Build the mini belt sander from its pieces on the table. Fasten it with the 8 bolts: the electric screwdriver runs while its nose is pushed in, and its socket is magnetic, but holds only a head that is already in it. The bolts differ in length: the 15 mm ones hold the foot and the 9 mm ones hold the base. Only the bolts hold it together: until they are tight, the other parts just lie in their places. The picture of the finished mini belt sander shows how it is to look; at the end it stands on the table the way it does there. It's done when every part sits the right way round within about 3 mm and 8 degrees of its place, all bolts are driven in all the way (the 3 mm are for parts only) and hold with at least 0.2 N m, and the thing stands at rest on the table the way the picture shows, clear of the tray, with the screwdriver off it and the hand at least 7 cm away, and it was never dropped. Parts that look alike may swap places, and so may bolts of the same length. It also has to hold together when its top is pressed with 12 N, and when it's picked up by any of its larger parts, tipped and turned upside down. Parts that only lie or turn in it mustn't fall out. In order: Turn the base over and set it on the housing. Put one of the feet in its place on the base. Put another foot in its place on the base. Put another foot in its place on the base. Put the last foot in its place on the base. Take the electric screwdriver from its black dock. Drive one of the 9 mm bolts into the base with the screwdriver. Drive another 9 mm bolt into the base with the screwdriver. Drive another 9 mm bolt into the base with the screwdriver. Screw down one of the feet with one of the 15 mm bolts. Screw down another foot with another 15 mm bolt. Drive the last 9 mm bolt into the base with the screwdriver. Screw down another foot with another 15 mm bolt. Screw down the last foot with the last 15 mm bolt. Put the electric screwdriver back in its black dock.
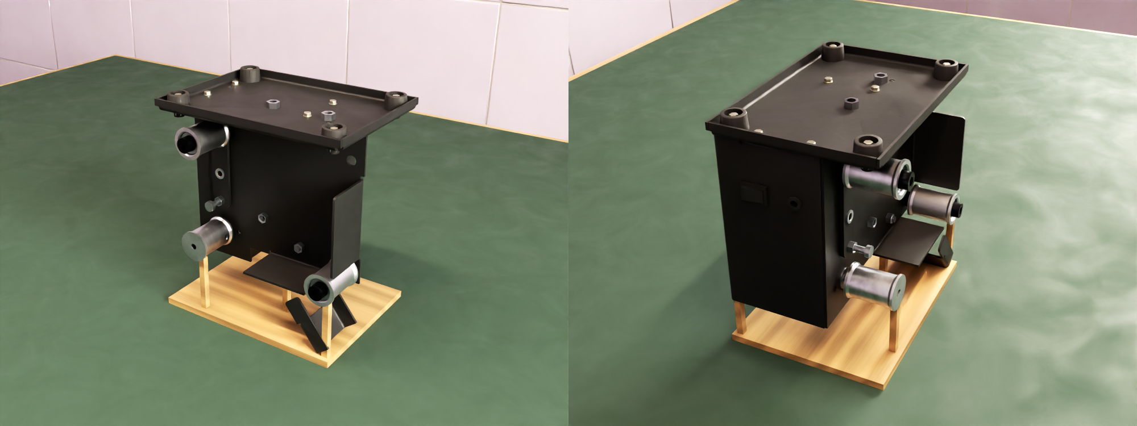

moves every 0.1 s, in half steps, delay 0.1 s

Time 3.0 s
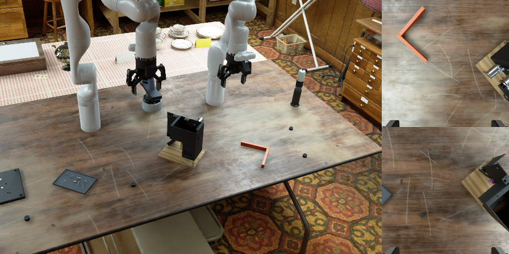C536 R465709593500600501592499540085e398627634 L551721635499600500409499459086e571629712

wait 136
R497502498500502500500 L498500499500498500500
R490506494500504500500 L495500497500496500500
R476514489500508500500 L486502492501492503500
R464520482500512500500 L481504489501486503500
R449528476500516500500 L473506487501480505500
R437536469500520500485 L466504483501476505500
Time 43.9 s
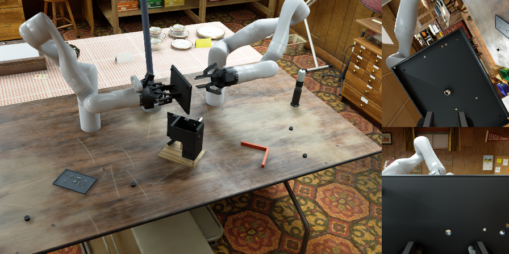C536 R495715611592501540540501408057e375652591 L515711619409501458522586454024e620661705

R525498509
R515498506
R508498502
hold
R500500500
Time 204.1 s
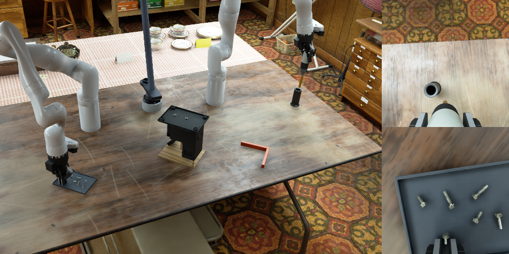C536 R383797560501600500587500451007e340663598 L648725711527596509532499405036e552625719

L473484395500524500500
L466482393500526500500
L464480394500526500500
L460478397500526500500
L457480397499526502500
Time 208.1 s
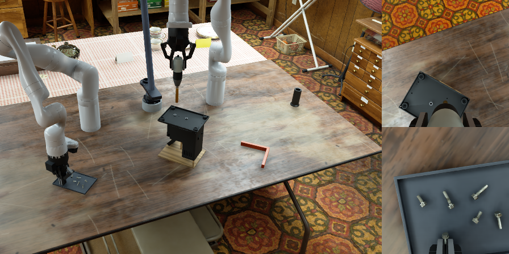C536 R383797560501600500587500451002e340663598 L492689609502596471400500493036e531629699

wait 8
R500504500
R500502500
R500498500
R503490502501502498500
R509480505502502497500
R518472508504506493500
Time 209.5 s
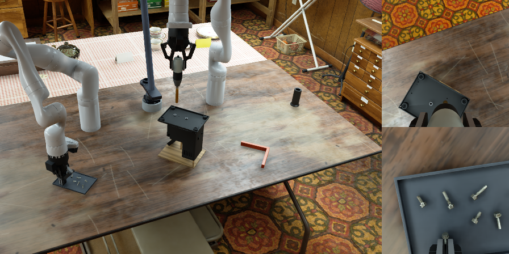C536 R383796560501600501587499450002e339662599 L492689609502596471400500493036e531628699

R529466514508508491500
R544458520510514487500
R557454525514518483500
R574454531519520479500
R585454537522522473500
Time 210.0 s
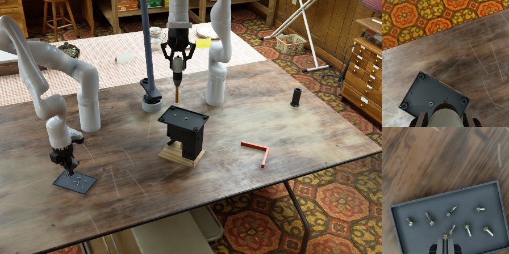C536 R394786565513599508580494441002e338660603 L492689609502596471400500493036e531628699

R589454542525524473500
R588452543526526474500
R591452543529526473500
R591452543529524473500
R591452543530522476500
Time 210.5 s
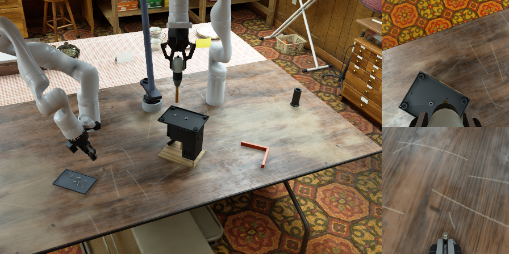C536 R417773576538590523564493423002e335663602 L492689609502596471400500493036e531628699

R591450543530522476500
R589450542532522477500
R586450542534522476500
R587448545534520476500
R587448545536518477500
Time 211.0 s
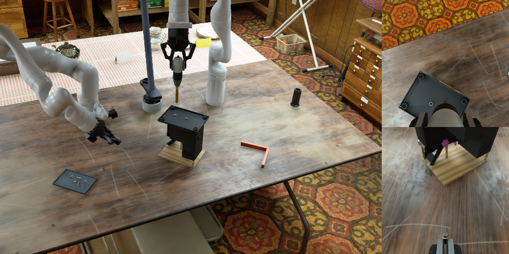C536 R440760587560572536547505412002e334668597 L492689609502596471400500493036e531628699

R590448544535516479500
R588448543537516480500
R591448543538514478500
R589452542540514479500
R587458538539512481500
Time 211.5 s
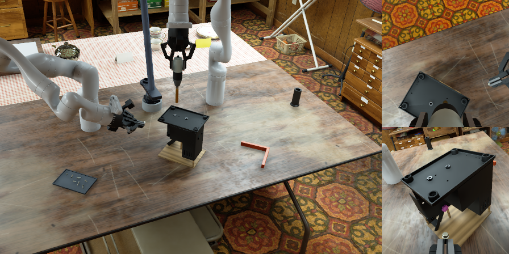C536 R463747599576546546538527411002e336680586 L492689609502596471400500493036e531628699

R582466538535510483500
R576476536529508486500
R568484534522508490500
R557492530516506493500
R545500526512504495500
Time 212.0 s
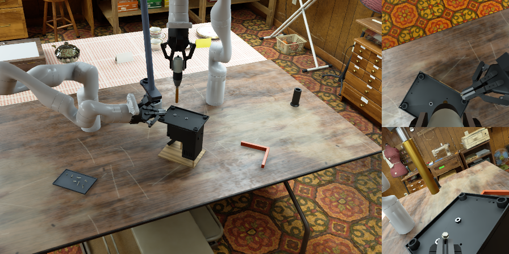C536 R483739608584524549535545418002e343695574 L492689609502596471400500493036e531628699

R532504521506502497500
R522504515
R515502511
R509502508
R505502503
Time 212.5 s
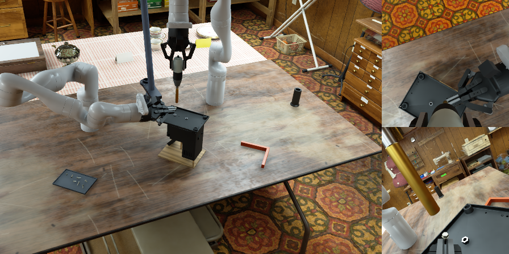C536 R490740612585520549535548419002e347699570 L492689609502596471400500493036e531628699

hold
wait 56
L499498502
L498504503
L499510506
L501518507
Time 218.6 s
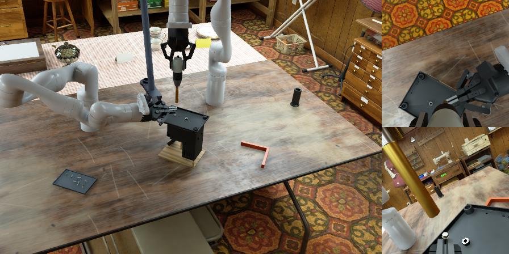C536 R490740612585521549535548419002e347699570 L492690609502596471400500493036e531628700

L502520508
L501520505
L500516504
L497512501
L499508502
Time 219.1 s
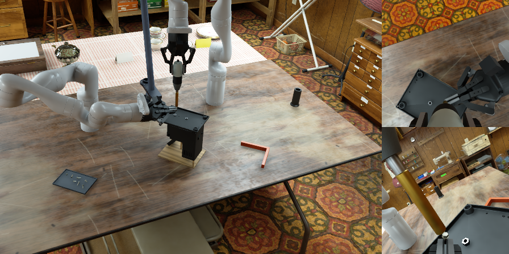C536 R490740612585520549535548419002e347699570 L492695611502596471400500493036e532628701

L500504500
R500498500 L501504498502500501500
L502504497
R500498500495500497500 L502504497
R503498499483500490500 L502504497
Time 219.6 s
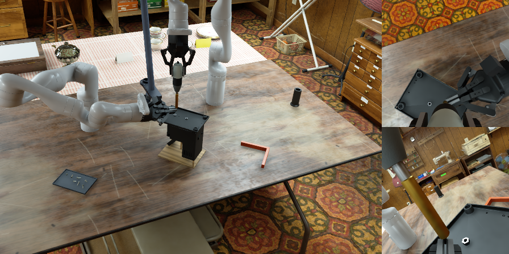C536 R490740612585521549535547419002e347699570 L492696610501596471400499493036e532628701

R504498498469500485500
R503498495461500480500
R501498494456500480507 L497502501
R500498496459500479500
R502498497469500482500
